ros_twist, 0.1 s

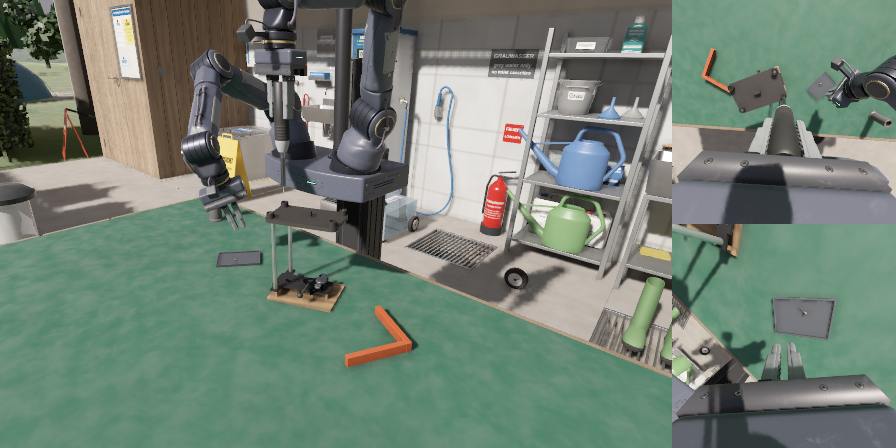R 473 80 99, -34 9 -94, 77 -54 -33, 9. L 473 263 405, 1 0 -100, 0 -100 0, 33. Base. Camera 1046 920 501, -70 -61 -37, -66 75 3

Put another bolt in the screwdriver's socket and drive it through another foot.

right_twist: {linear: {x: 0.025, y: 0.042, z: -0.038}, angular: {x: 0.06, y: -0.45, z: 1.21}}
right_gripper: {position: 0.009}
left_twist: {linear: {x: 0.000, y: 0.000, z: 0.000}, angular: {x: 0.00, y: 0.00, z: 0.00}}
left_gripper: {position: 0.000}
cmd_vel: {linear: {x: 0.000, y: 0.000}, angular: {z: 0.00}}
